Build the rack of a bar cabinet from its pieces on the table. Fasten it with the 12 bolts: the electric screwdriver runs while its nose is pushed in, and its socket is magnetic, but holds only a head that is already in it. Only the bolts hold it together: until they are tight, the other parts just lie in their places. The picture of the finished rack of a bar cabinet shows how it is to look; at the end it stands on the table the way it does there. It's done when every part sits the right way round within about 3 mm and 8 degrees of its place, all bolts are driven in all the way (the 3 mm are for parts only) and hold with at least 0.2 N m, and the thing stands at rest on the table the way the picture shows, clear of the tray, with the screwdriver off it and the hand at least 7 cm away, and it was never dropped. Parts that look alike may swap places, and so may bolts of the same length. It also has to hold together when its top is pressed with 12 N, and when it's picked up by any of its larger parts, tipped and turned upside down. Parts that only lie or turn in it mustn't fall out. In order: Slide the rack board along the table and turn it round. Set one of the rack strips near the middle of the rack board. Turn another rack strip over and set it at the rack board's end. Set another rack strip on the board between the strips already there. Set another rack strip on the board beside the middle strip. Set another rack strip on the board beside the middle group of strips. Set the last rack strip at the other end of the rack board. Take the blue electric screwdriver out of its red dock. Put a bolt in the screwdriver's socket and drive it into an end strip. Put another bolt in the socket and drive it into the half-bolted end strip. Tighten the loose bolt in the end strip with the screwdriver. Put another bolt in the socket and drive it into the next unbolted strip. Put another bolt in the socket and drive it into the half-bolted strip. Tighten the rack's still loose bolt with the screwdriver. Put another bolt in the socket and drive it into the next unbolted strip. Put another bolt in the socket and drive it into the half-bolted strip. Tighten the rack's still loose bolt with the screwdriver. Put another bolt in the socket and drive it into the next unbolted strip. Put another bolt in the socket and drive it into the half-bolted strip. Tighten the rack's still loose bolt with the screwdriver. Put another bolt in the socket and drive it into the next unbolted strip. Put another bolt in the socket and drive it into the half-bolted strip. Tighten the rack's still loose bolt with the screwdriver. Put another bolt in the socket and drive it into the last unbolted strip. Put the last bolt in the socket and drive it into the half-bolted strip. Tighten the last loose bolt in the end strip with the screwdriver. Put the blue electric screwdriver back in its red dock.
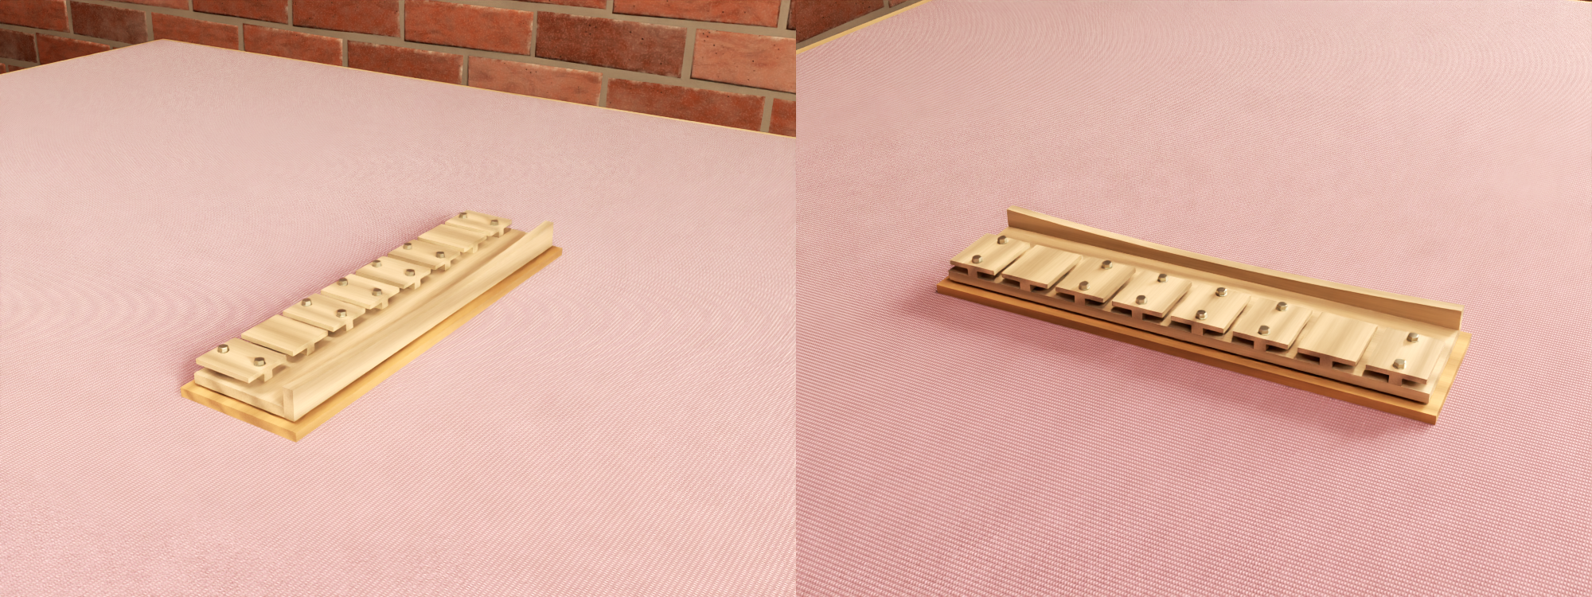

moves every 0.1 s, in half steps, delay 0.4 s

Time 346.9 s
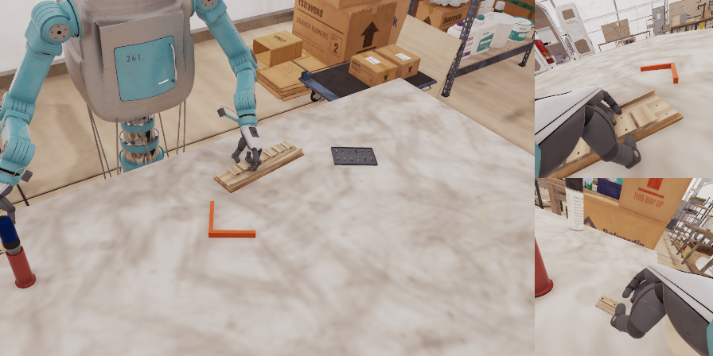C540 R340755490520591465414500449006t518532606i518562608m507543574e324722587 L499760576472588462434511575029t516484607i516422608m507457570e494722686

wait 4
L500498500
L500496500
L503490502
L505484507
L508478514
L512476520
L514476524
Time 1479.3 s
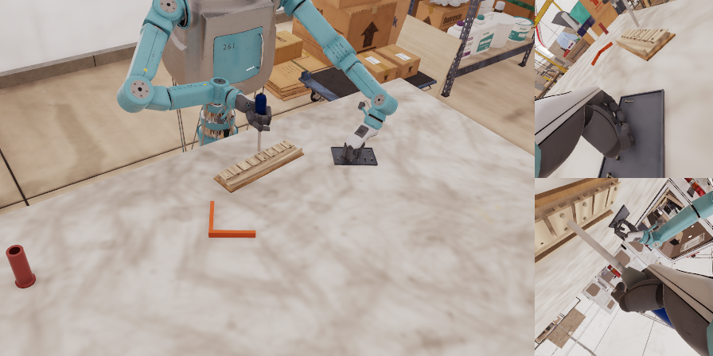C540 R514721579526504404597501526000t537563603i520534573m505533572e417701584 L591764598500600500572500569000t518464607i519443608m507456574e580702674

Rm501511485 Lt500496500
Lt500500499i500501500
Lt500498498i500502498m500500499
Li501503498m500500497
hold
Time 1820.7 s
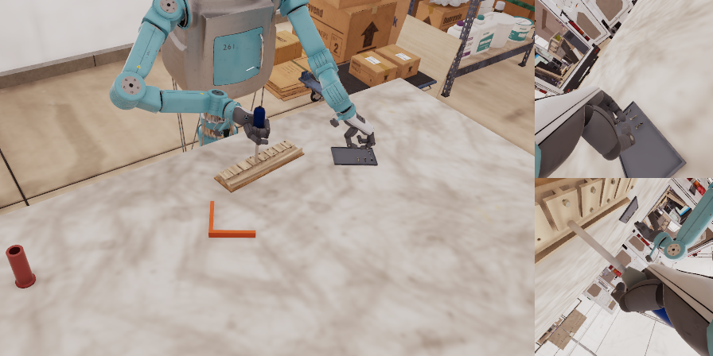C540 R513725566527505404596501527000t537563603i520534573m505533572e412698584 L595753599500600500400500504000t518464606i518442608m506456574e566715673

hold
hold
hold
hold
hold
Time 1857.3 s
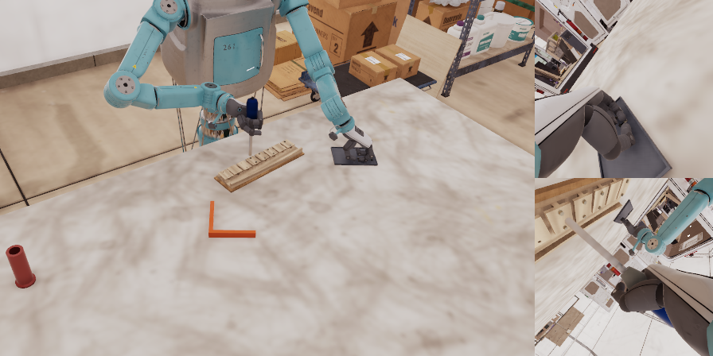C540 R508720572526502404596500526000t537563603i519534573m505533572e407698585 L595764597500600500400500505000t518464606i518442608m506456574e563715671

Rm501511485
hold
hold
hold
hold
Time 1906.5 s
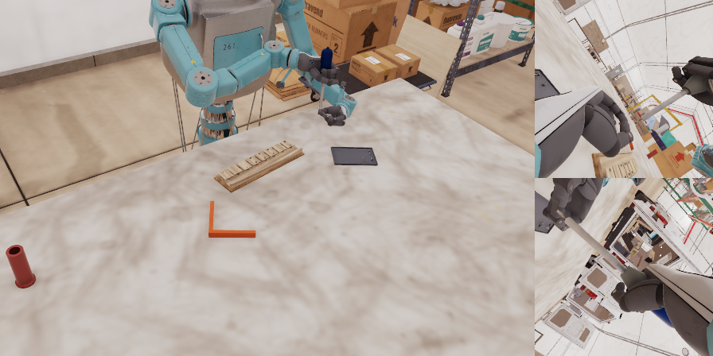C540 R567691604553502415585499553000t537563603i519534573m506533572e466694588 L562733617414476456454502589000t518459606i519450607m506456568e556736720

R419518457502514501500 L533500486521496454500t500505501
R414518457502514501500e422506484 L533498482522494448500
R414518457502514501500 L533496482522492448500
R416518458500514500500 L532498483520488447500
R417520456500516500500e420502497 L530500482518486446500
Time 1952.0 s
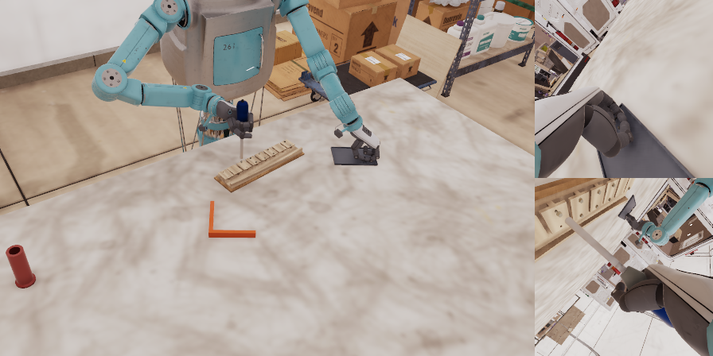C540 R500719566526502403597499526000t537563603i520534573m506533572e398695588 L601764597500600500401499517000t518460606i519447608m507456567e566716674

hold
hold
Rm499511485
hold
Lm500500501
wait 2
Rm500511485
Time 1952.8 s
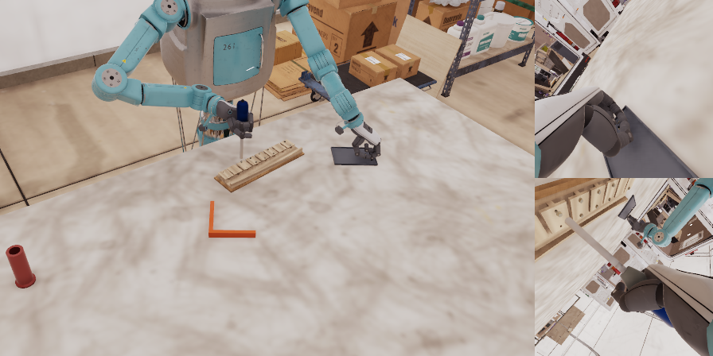C540 R500719566526502403597499526000t537563603i520534573m505533572e398695588 L602761597500600501401499517000t518459606i519446608m507456569e566716674

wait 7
Rm501511485
hold
hold
hold
hold
hold
Rm500511485
hold
hold
hold
hold
Ri502512482
hold
Rm499511485
hold
hold
hold
hold
Rm500511485
hold
hold
L499498502498502499500
L497494510490504497500
L492490523482506495500
Rm501511485 L484486541476504489500
L476488555474496485500
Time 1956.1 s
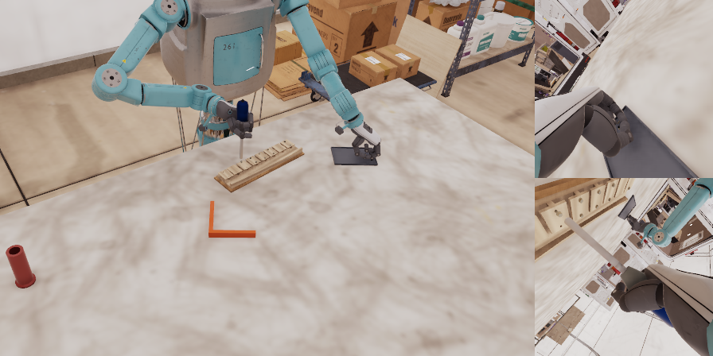C540 R500719566526502403597499526000t537563603i519534573m505533572e398695588 L602761597500600500402500517000t518459606i519446608m507456570e566716674

L467494568480482482500e490542579
L464500574490468485500
L468506569505456498500
L474512559517452511500
Ri503512483m500511485 L479516546521456521500
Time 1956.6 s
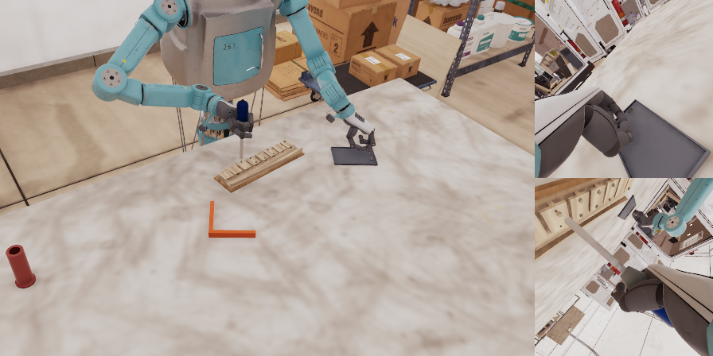C540 R500719566526502403597499526000t537563603i519534573m506533572e398695588 L598758606509598483402512516000t518459606i519446608m507456570e567725690

L484518532520466525500
L489520519513478521500
L493518512508488514500
Ri502512483 L497516505
L501512503502498501500
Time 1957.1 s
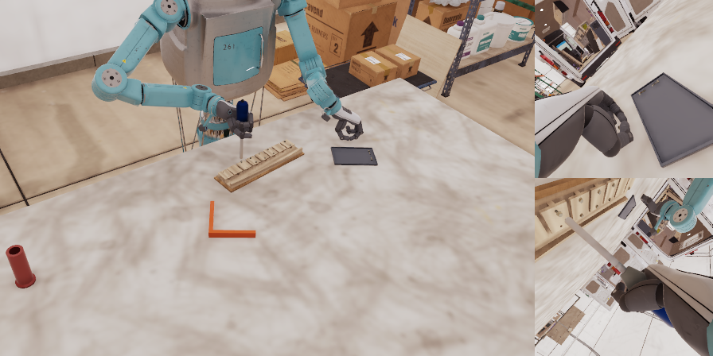C540 R500719566526502403597499526000t537563603i520534573m506533572e398695588 L591761622508600495402507481000t518459606i519446608m507456570e560730693

L502508501
hold
hold
Rm499511485
hold
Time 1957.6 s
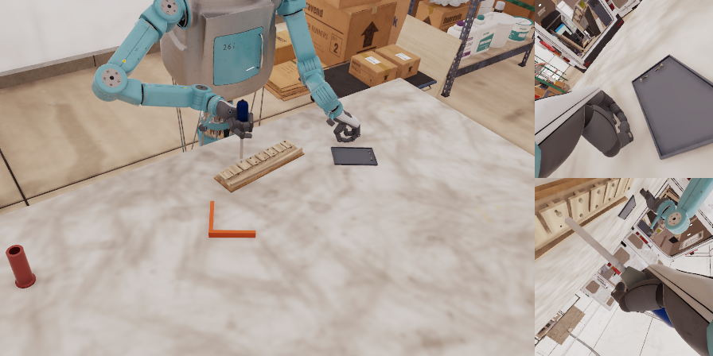C540 R500719566526502403597499526000t537563603i520534573m506533572e398695588 L589765625500600500404500473000t518459606i519446608m507456570e558730690

hold
hold
Rm500511485
hold
hold
hold
hold
hold
hold
hold
hold
Rm501511485
hold
hold
hold
hold
Rm500511485
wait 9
Rm499511485
hold
hold
hold
hold
Rm500511485
hold
hold
hold
hold
Lt500501500i500499500
hold
Rm501511485 Lt500502500i500498500
Lt500503500i499497500
Lt500503500i499496500
hold
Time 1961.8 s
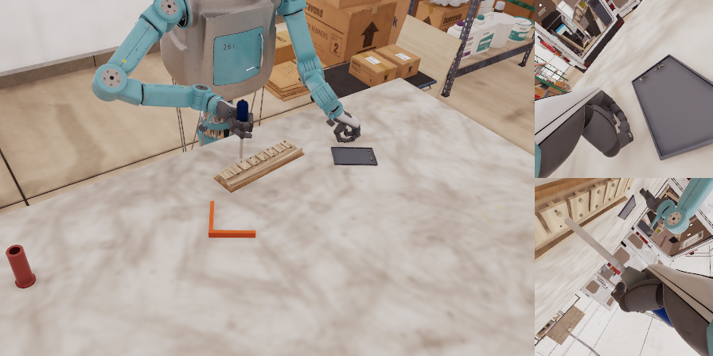C540 R500719566526502403597499526000t537563603i519534573m505533572e398695588 L589765625500600500404500473000t518459606i519446608m507456570e558730690

Rm500511485
Li500499501
hold
hold
L500500500
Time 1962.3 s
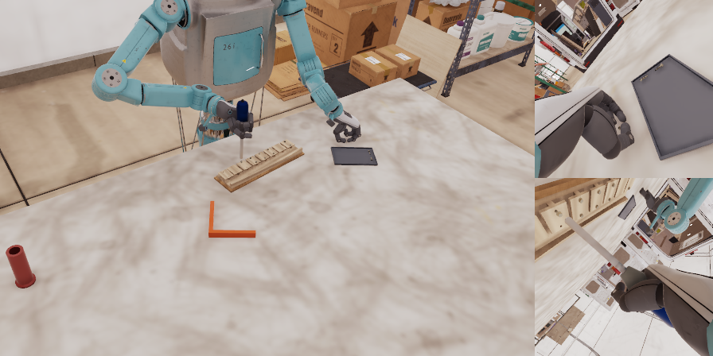C540 R500719566526502403597499526000t537563603i519534573m506533572e398695588 L589765625500600500404500473000t517463606i518442607m507456570e558730690

L500496500
L500490500
L501484498502508501500m500500501
L501480498503516502500m500500502
L501480498507530504500t500501500
L500482496510546506500m500500502e534490517
Rm499511485 L500486496515560506500m499500502
L502490497518568505500
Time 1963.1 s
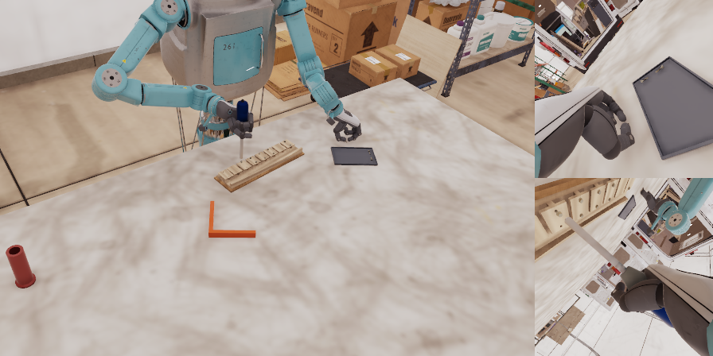C540 R500719566526502403597499526000t537563603i519534573m506533572e398695588 L589763624500600501403500475000t517463606i519442608m507456570e558729690

L502492497519574506500m500500502
L499492497519574503500m500500501
Rm500511485 L499492497519574503500
L498492499519574503500
L498492499520576502500e543472517
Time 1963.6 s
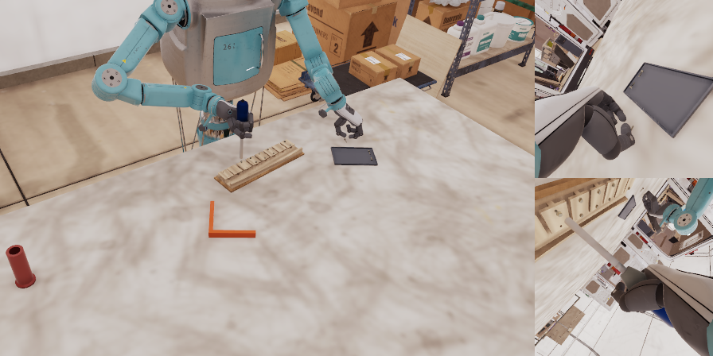C540 R500719566526502403597499526000t537563603i519534573m505533572e398695588 L589759624498599513402496519000t517464606i519442608m506457573e567727694

L497492496520576502500
L497492496520574502500
L499492497519574503500
L500492500519574506500
L500492500518574508500
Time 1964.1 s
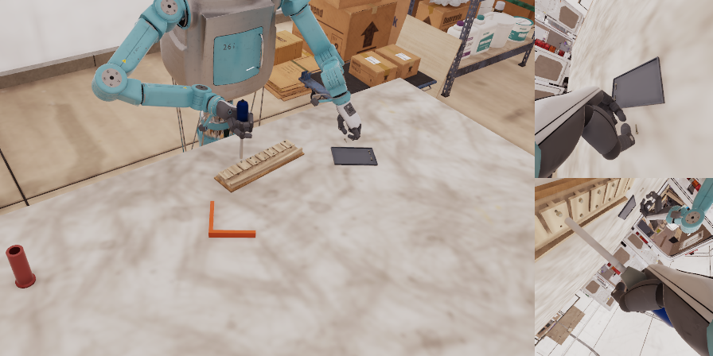C540 R500719566526502403597499526000t537563603i519534573m505533572e398695588 L590757624511595528437485576000t517464606i519442608m506457574e577722700

L500492500517574510500
Rm501511485 L502490501516572513500
L501492498513572518500
L503494499510572524500
L504496500506570531500
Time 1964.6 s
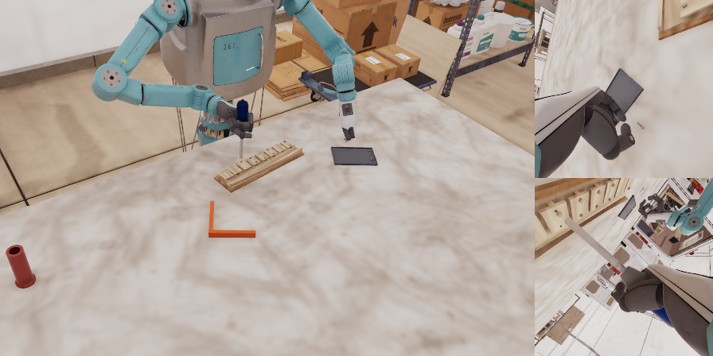C540 R500719566526502403597499526000t537563603i519534573m505533572e398695588 L590754623528591531499468595000t517464606i519442608m506457574e585714701

L505498498499568534500
Rm500511485 L506502497493566537500
L509504496489560537500
L506504497486550533500
L505504498488538525500
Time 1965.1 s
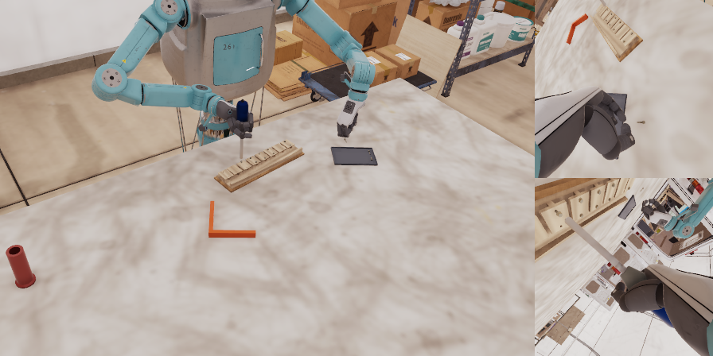C540 R500719566526502403597499526000t537563603i519534573m506533572e398695588 L591753623528594520563466570000t517464606i519442608m506457574e590707698

L505502498493524517500
L503502499497512510500
L500500500498504503500
hold
hold
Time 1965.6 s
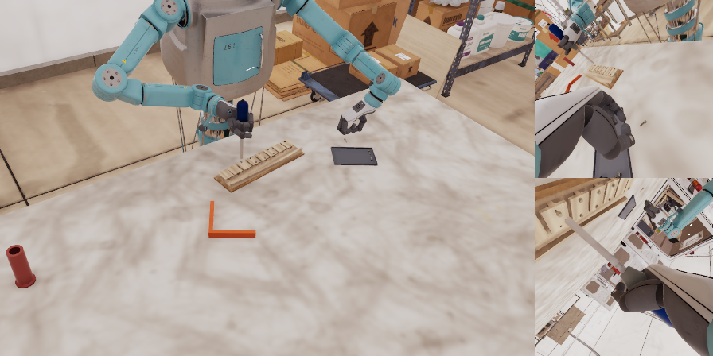C540 R500719566526502403597499526000t537563603i519534573m506533572e398695588 L591754621504600502595496532000t517464606i519442608m506457574e589704690

hold
Rm499511485
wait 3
Rm500511485
hold
hold
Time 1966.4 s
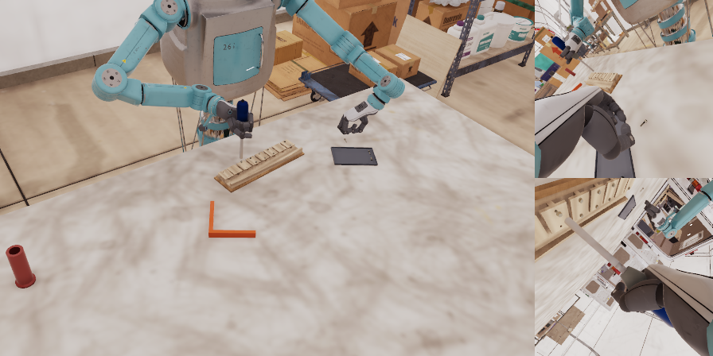C540 R500719566526502403597499526000t537563603i519534573m505533572e398695588 L592754621500600500596500526000t517464606i519442608m506457574e589703688

hold
hold
Ri502513484
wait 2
L499504502
Rm501511485 L498512503
L498520508500498500500
L494528510500496500500
L493532512500494500500
L494534510
Ri503512483 L496530507500498500500
Rm500511485 L496520503
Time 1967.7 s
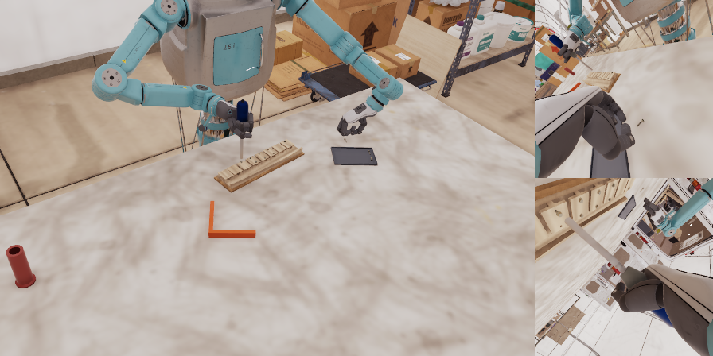C540 R500719566526502403597499526000t537563603i519534573m506533572e398695588 L591757622500600500596500527000t517464606i519442608m506457574e588704689

L497514501
L498510499
L500508500
hold
Ri502512483
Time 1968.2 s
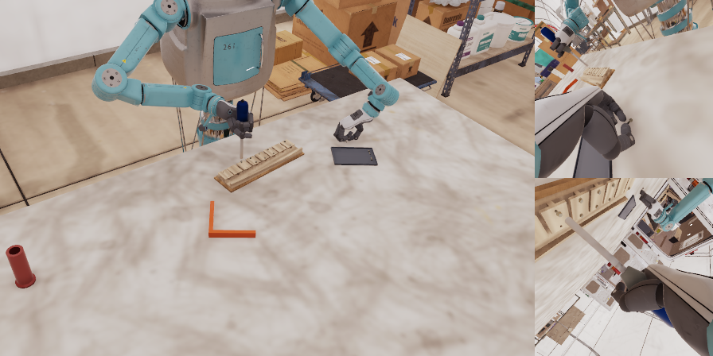C540 R500719566526502403597499526000t537563603i520534573m506533572e398695588 L590764624500600500595500530000t517464606i519442608m506457574e587708691

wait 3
Rm499511485
hold
hold
Lt500496500i500505500
hold
hold
Rm500511485 Lt500497500i500505500
Lt500497500
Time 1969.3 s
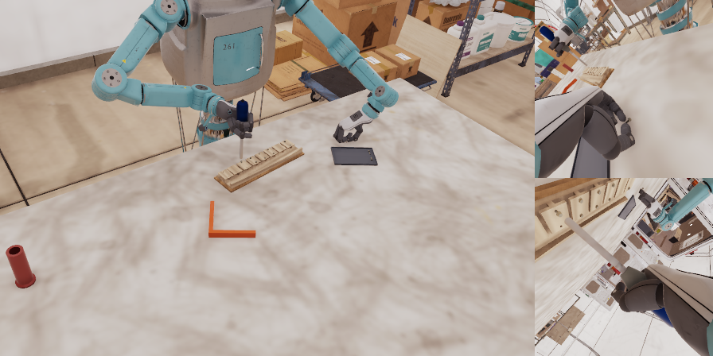C540 R500719566526502403597499526000t537563603i519534573m505533572e398695588 L590765624499600500595501530000t517464606i519442608m506457574e586708691

Lt500497500i500503500
Lt500499499i500501499
Lt501498498i501503498m500500497
hold
Rm501511485 Lt501497498i501504498m500500497
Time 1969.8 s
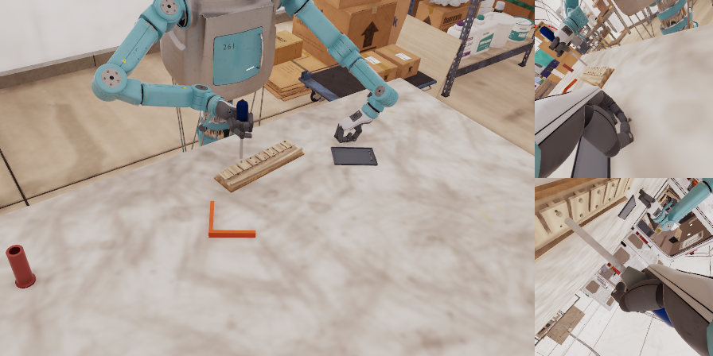C540 R500719566526502403597499526000t537563603i519534573m505533572e398695588 L589765624499600500595501530000t517460607i519447608m506457574e586708691

Li500504499m500500497
Lm500500497
Lm500500497
Lt500497499i501503499m500500497
L502502501i501502499m500499498
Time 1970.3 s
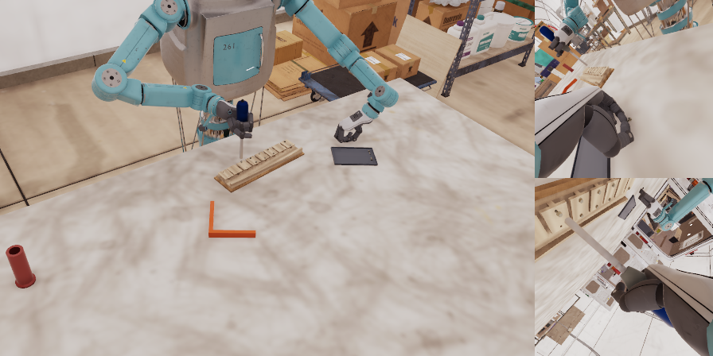C540 R500719566526502403597499526000t537563603i519534573m506533572e398695588 L590765624499600500595501530000t518460606i519447607m506457571e586708691

Rm500511485 L502498501t500498499i500502499
Ri502512482 L501490503m500500501
L499484502
L499484502m500500502
L500486500m500500502
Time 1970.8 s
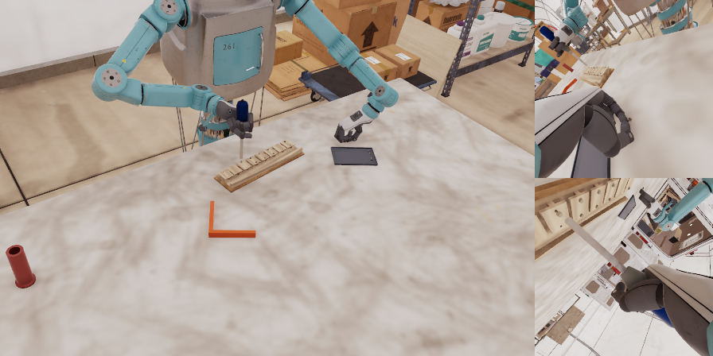C540 R500719566526502403597499526000t537563603i520534573m506533572e398695588 L590765624499600500595501530000t518460607i520447608m506456566e586708691

hold
hold
Rm499511485 L499500502m500500501
hold
Li500501499
